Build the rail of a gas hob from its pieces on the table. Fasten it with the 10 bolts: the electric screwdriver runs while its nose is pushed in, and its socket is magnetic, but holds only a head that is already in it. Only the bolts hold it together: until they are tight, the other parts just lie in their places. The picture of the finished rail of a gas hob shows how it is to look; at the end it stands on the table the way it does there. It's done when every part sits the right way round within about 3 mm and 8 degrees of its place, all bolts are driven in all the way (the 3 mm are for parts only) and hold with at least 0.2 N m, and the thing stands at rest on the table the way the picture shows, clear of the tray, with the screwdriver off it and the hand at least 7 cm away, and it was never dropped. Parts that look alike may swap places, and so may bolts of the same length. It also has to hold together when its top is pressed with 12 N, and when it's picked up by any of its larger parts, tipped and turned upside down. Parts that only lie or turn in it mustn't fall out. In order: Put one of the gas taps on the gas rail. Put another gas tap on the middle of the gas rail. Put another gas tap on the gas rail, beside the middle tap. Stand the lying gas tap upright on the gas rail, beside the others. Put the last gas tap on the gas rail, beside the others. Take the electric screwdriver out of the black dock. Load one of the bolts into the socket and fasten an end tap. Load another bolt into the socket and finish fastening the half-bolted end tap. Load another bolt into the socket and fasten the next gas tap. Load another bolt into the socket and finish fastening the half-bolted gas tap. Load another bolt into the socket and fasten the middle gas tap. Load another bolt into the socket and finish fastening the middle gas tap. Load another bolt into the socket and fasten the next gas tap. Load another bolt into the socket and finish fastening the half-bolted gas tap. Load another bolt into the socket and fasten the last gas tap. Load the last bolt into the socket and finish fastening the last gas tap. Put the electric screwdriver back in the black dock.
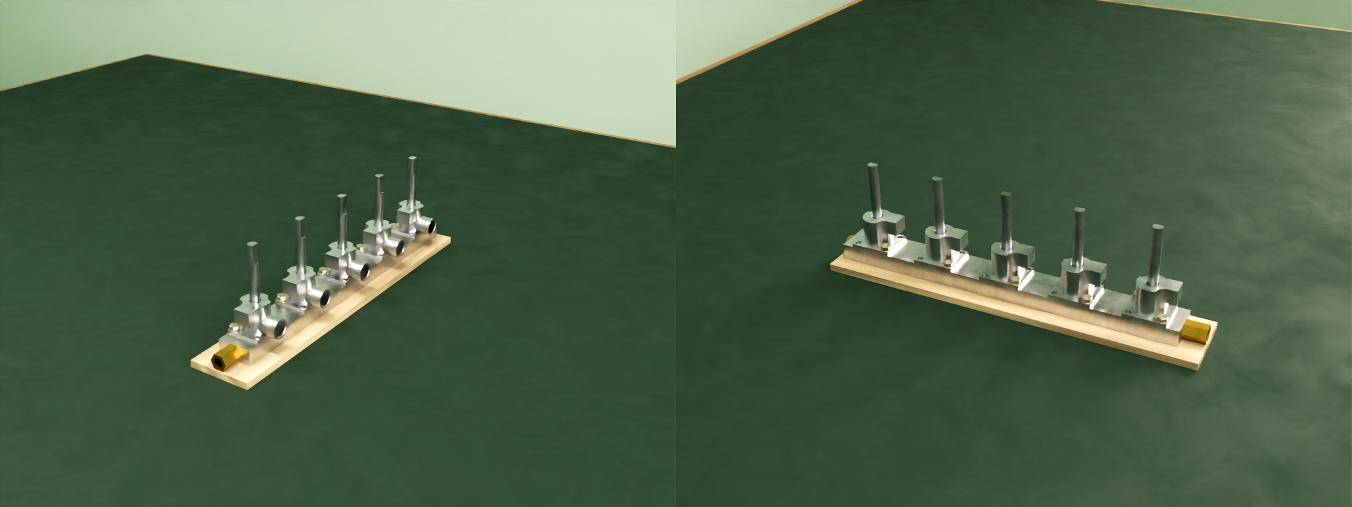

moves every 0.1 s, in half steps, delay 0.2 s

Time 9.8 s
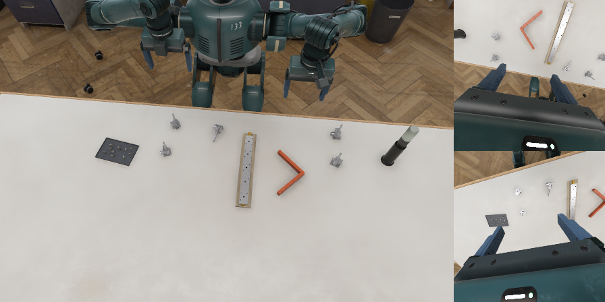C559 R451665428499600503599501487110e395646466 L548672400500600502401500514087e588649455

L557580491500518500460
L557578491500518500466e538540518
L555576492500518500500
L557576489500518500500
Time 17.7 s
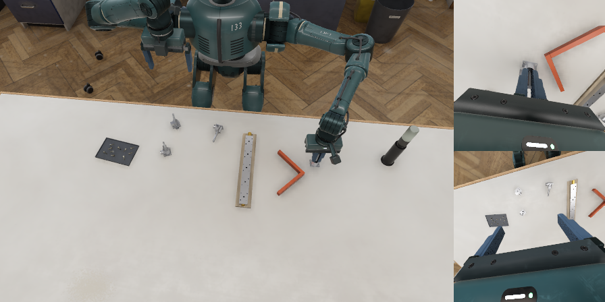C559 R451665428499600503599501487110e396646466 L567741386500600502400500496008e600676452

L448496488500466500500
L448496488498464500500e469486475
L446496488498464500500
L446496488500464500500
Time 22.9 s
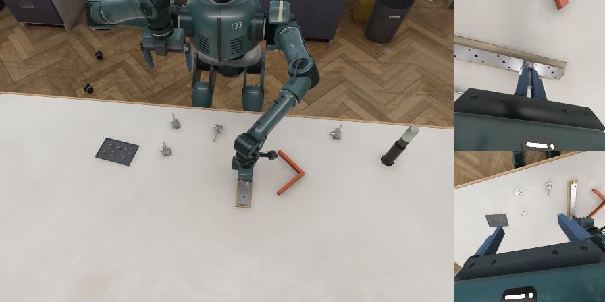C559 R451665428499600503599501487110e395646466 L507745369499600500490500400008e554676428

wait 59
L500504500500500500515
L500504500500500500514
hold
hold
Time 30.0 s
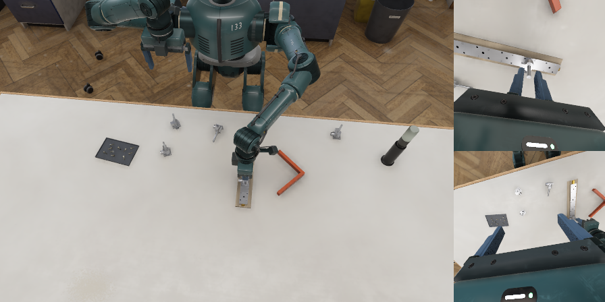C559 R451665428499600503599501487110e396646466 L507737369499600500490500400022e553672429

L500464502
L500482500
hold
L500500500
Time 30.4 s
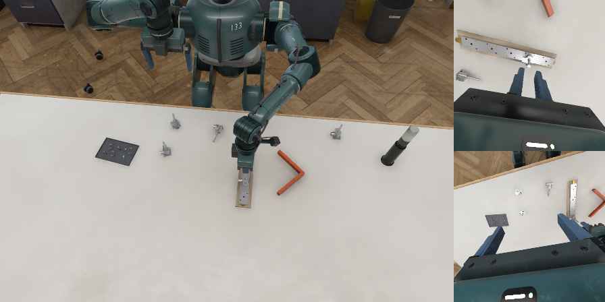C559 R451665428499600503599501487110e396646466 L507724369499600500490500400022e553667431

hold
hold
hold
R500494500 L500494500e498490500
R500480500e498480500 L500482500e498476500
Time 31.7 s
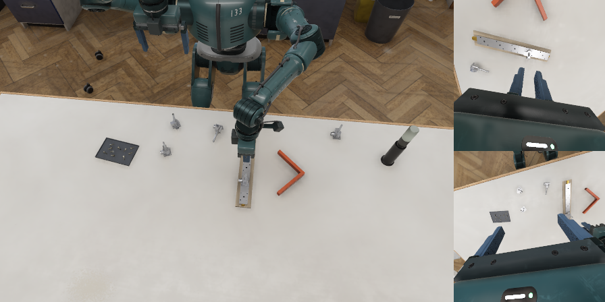C559 R451645428500600503599501487110e397627467 L507703369499600500490500400022e552646432

R500474500e487464489 L500474498e505468491
R498490500e487480491 L500490500
hold
hold
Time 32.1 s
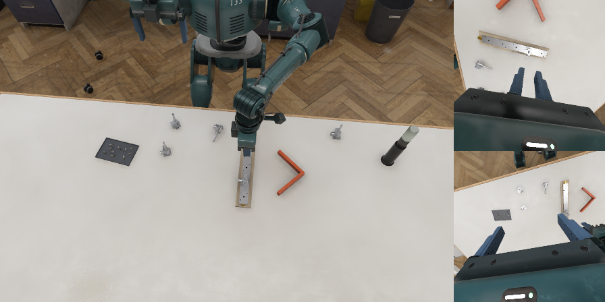C559 R451639428499600503599501487110e396620466 L507697369499600500490500401022e552640431

hold
hold
hold
hold
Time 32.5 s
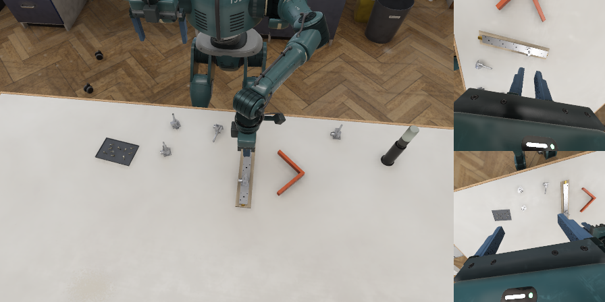C559 R451639428499600503599501487110e395619466 L507698369499600500490500400022e552639431

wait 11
L498500502500500500504
L485508514500506500500
L471516528500514500500
L455524545500520500500
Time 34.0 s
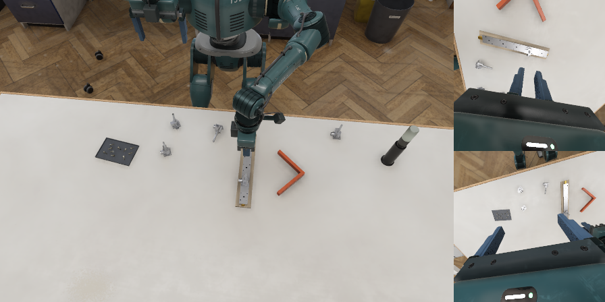C559 R451639428499600503599501487110e395619466 L506698370499600500490500401026e552639431

L440530557500526500500
L435532564500528500500
L433534566502530502500
L433534566502530502500
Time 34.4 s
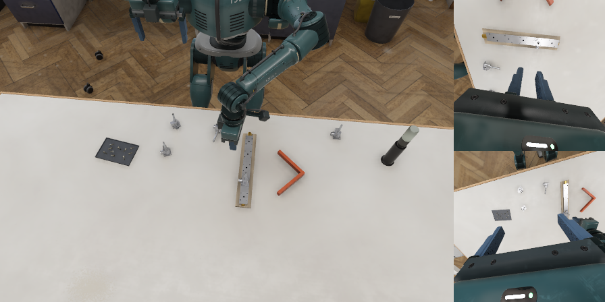C559 R451639428499600503599501487110e395619466 L493704382500600500470500404026e551639431

L433534566500530500500
L431534566500530500500
L433532564500528500500e458504499
L435532564502528502500
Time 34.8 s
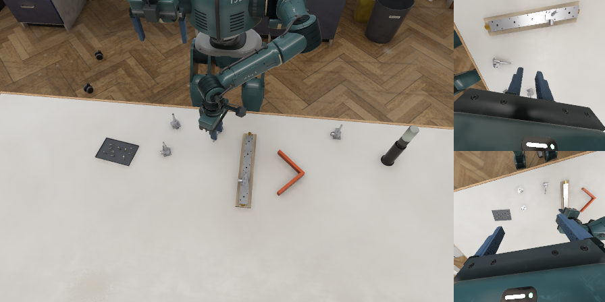C559 R451639428499600503599501487110e395619466 L480711395500600501452500412026e547640430

L433534564502530502500
L433534564500530500500
L433534564500528500500e442512507
L435534568500528500500
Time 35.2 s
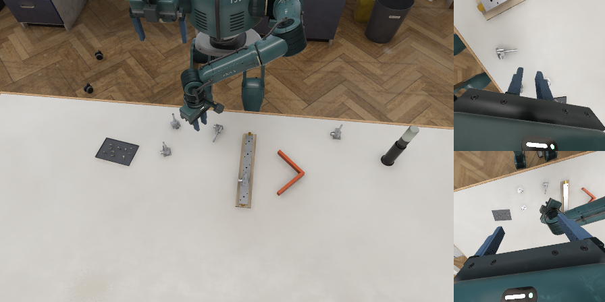C559 R451639428499600503599501487110e395619466 L463719411500600501431501427026e534644430

L435534568500530500500
L433534568500530502500
L433534564500528502500
L435532562500528500500
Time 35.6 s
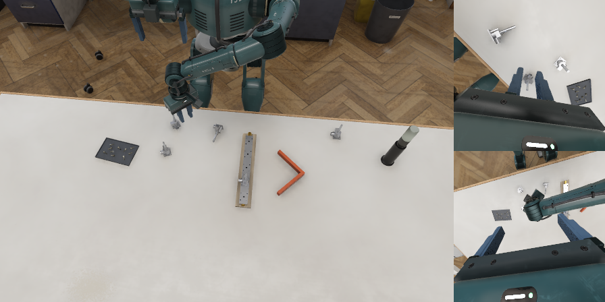C559 R451639428499600503599501487110e395619466 L450726425500600501418501442026e524647431

L440530559500526500500e436522525
L460532541500518502500
L482534518500510502500
L494522505
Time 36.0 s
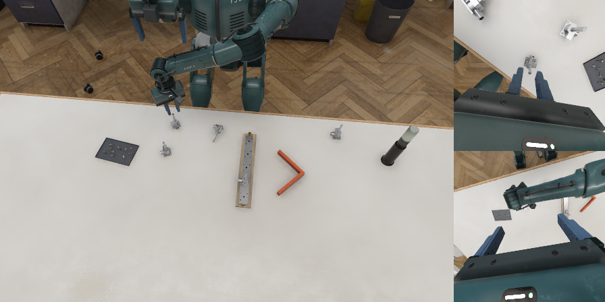C559 R451639428499600503599501487110e395619466 L437733438500600501409501460026e510652436

L498508500
hold
hold
hold
hold
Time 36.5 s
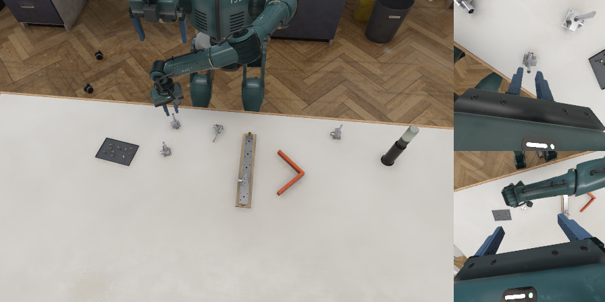C559 R451639428499600503599501487110e395619466 L435737439500600502407500462026e507656437

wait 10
L500504502
L500522502e498522498
L500538502e500540498
Re502500498 L500544502
R502498500 L498542502500502500500e498542500
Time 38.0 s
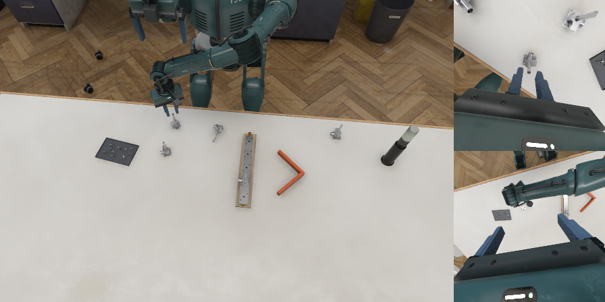C559 R451639428499600503599501487110e395619466 L435739440500600502408500462026e507657437

Re496494498 L498536500e502548498
L502530500
L500514498
L500508502
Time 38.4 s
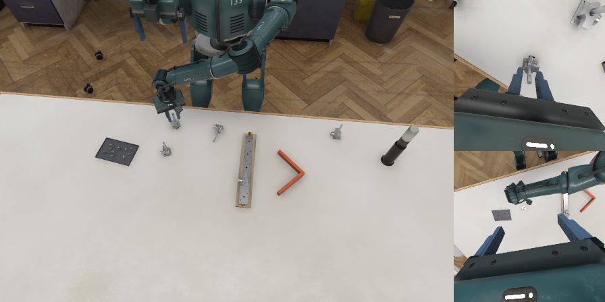C559 R451639428499600503599501487110e396620466 L435748440500600502407501463026e507667436

hold
L500498500500500500474
R500500500
hold
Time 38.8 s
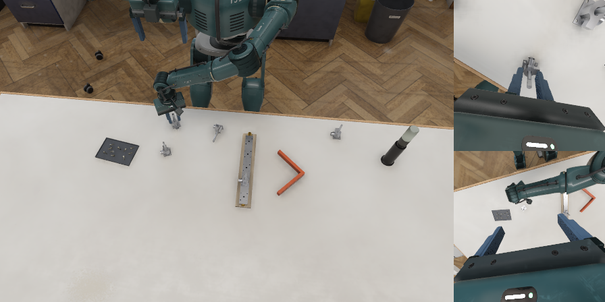C559 R451639428499600503599501487110e395620466 L435750440500600502407500463026e507668437

hold
hold
hold
L500496500
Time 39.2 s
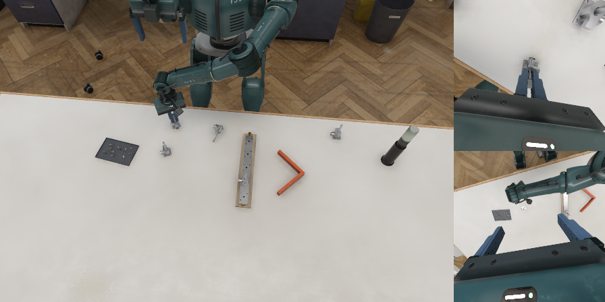C559 R451639428499600503599501487110e395620466 L435750440500600502407500463008e507668437

L500482500
L500466500
L502462500
L502468500
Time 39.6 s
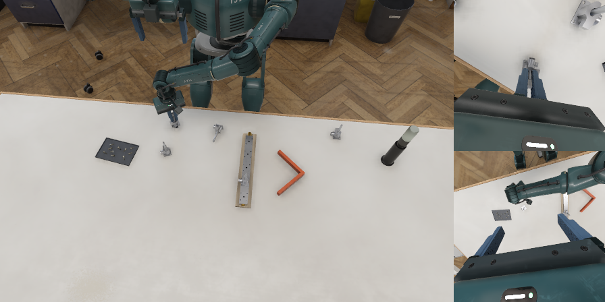C559 R451639428499600503599501487110e395620466 L435746440500600502407500463008e507666436

L500484500
hold
hold
L500500500
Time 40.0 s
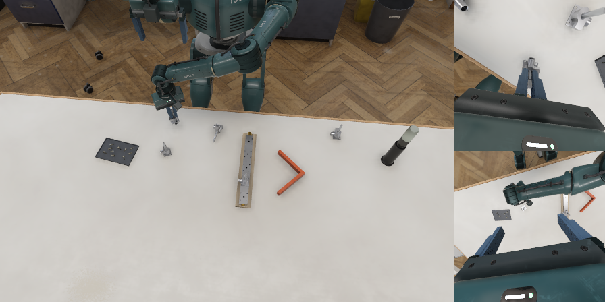C559 R451639428499600503599501487110e395620466 L435742440500600502407500463008e508664436

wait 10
L506498495500504500500
L515498488500512500500
L526498479500520500500
L537498472500528500500
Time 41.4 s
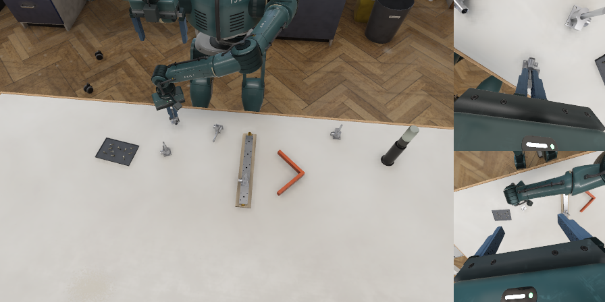C559 R451639428499600503599501487110e395620466 L437742439500600502406500467008e510664435

L543496469500534498500
L545496469500536498500
L544496467500536500500e543490485
Re500498500 L544496467502538500500
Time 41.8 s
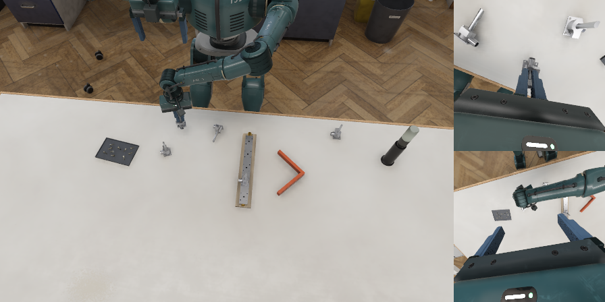C559 R451639428500600503599501487110e395620466 L446741433501600501400501490008e518663431

L544496467502538498500
L542498467500536498500
L544500467500536498500
L544494465500536500500
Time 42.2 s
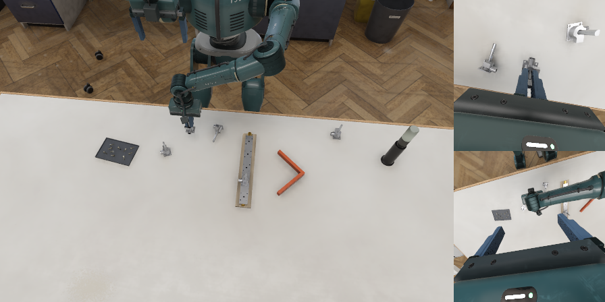C559 R451639428499600503599501487110e395619466 L454741427501600502401501515008e525660429

L544496467500536500500
L544496467500536500500
L544496465500536498500
L544496465500536498500
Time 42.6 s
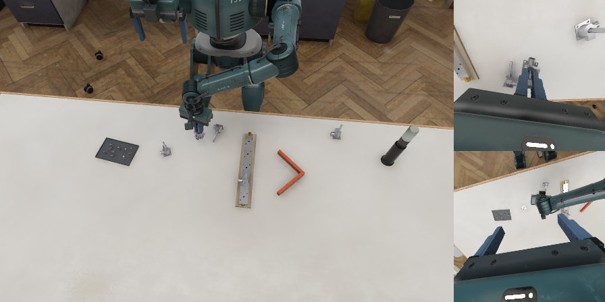C559 R451639428499600503599501487110e395619466 L464740420501600501409501542008e535660427

L542496467500536500500
L542496467500536500500
L544498465500538500500
L546496464500538500500
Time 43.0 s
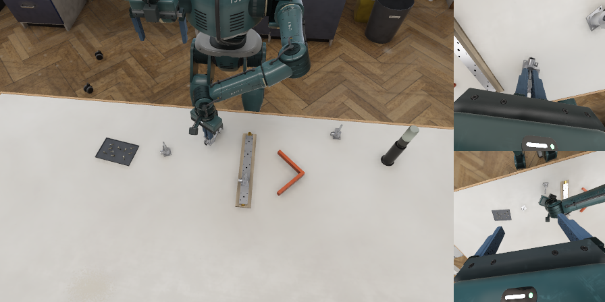C559 R451639428500600503599501487110e395619466 L474739412502600501424501565008e544660426

L544496467500536498500
L542496467500536498500e530492503
Re500500500 L542496465500536500500
L544498465500536500500e531498505
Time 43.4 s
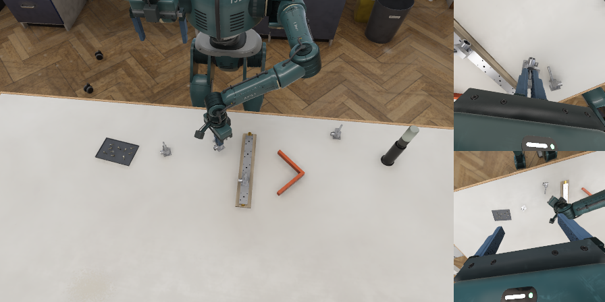C559 R451639428499600503599501487110e395619466 L485739405502600500445501584008e552661427

L543498469500536500500
L542492465498536500500
L542498467500538498500
L544498467500538498500
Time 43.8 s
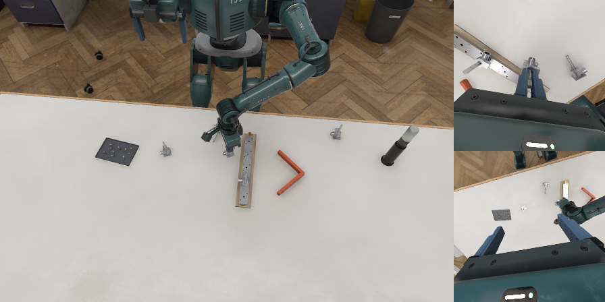C559 R451639428500600503599501487110e395619466 L495738398502600500470501596008e558660428

L543498469500536500500
L543496469500534500500
L537504472500530500500
L524518481500520500500e506506501
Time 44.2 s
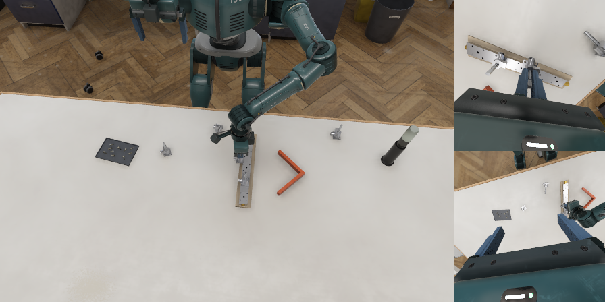C559 R451639428499600503599501487110e395619466 L506737390502600499501501600008e565662429

L513528490500510500500
L506528497
L502520500
L500508500
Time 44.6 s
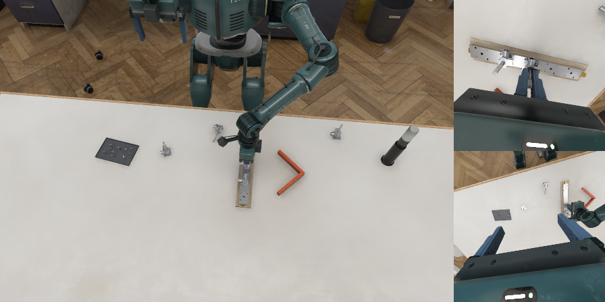C559 R451639428499600503599501487110e395619466 L510741387501600499511501599008e566663429

hold
L500500500500502500500
hold
L500500500500500500500
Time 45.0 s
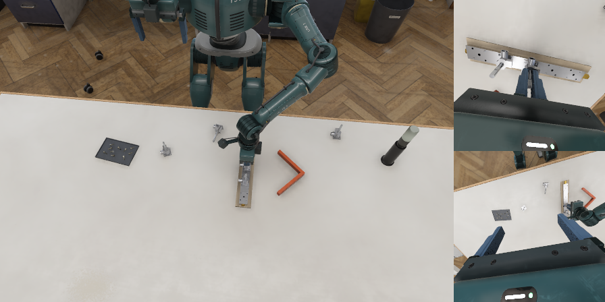C559 R451639428499600503599501487110e395619466 L510743387501600499511501599008e566665429

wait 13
L500504498
L498508498
L498508500
L500504500
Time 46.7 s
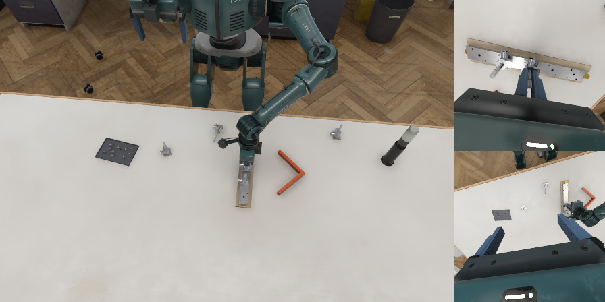C559 R451639428499600503599501487110e395619466 L510744387501600499512501599008e566665429

L500504500
hold
L500502500
L500504500498500500500
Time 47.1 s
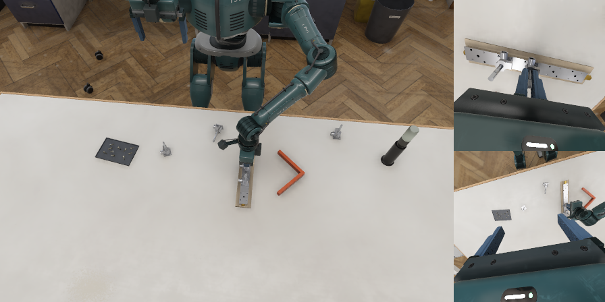C559 R451639428499600503599501487110e395619466 L510745387501600499512501599008e565666429

hold
hold
hold
hold
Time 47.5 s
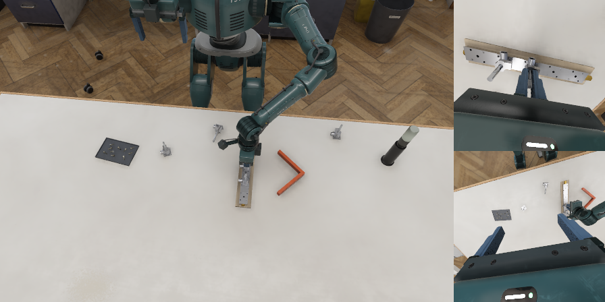C559 R451639428499600503599501487110e395619466 L510745387502600498512502599008e566666429

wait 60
L500502500500500500514
hold
hold
hold
L500498500500500500504
L500482500
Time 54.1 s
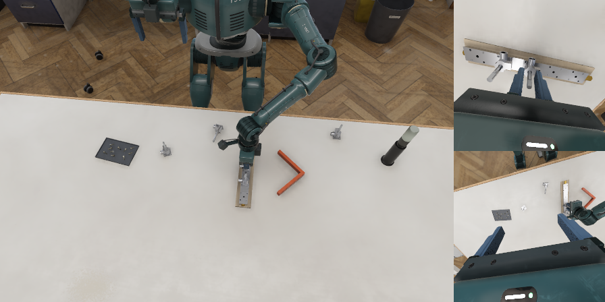C559 R451639428499600503599501487110e395619466 L510746387502600498512501599022e566666429

L498460500
L479446506501496506500
L451442516502492514500e498474500
L426464525503488522500
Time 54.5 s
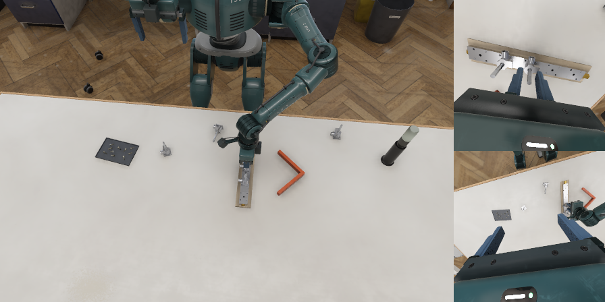C559 R451639428499600503599501487110e395619466 L509741387501600498512502599026e566664429

L407490533503486528500
L401506536503486528500e481516494
L399508534501486530500
L401508534499484530500
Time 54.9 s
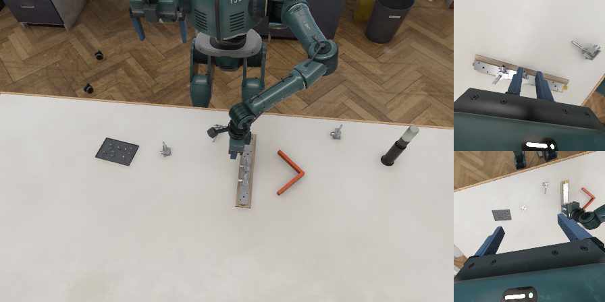C559 R451639428499600503599501487110e395619466 L495734392487599499503501600026e565662429

L401508534499484530500e475520495
L403504531497486529500
L403502533497486529500
L403500531495484531500
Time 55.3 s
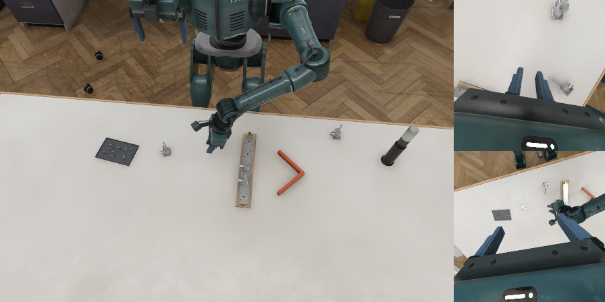C559 R451639428499600503599501487110e396620466 L472735399466594496491501600026e559666428

L403504531495484531500
L407504529495486529500
L412504526495488527500e454524501
L435512515496492519500
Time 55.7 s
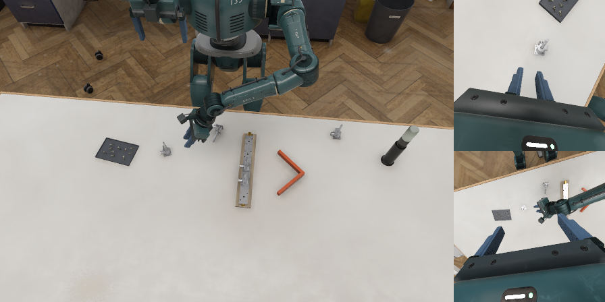C559 R451639428499600503599501487110e396620466 L451736406447584489479500598026e552671427

L460520505497496508500
L484516498
hold
hold
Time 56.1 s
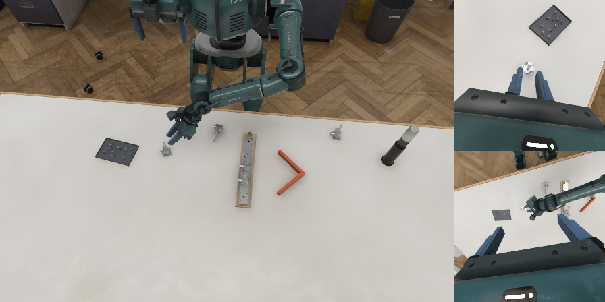C559 R451639428499600503599501487110e396620466 L436739409437576483473500596026e543677427

hold
hold
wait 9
L496508498
L485522496
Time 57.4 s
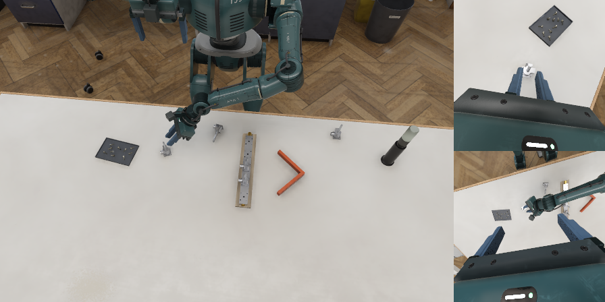C559 R451639428499600503599501487110e396620466 L436739409437576482473500596026e542677428

L477530495
L475532493
L477530493
L479526494
